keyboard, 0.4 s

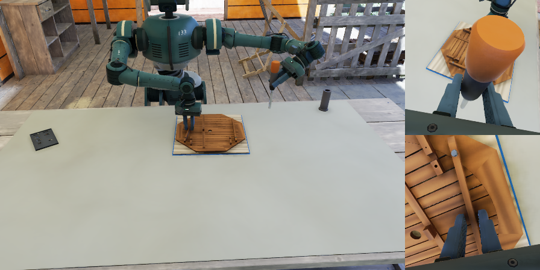R -72 758 1208, 0 100 1, -99 0 17, 18. L 292 547 1219, -79 60 -16, -21 -1 98, 29. Base. Camera 793, -1 55 83, 100 1 0

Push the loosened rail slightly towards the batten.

R> a1 r17 L> x29
